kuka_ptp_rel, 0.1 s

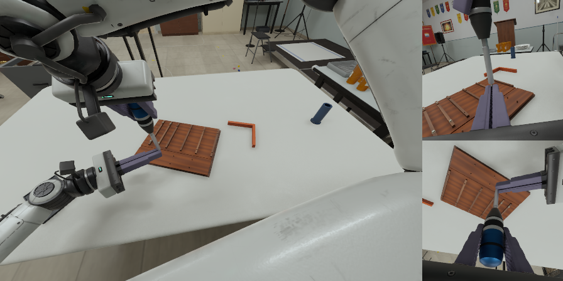R joints 122 2 -98 96 -90 87 -77, 470 39 254, 52 -10 -85, 17 98 0, 37. L joints 24 51 -44 105 133 -36 95, 456 51 103, 26 -96 -13, -96 -26 1, 2. Torso joints 285. Base. Head -20 50. Camera 143 -26 490, 60 -22 -77, -34 -94 0

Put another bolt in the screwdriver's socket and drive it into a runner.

R: PTP_REL {A1 0.04, A2 -1.85, A3 -0.40, A4 -2.43, A5 0.96, A6 1.70, A7 2.84}
R: GRIP(27.4)
L: GRIP(0.0)
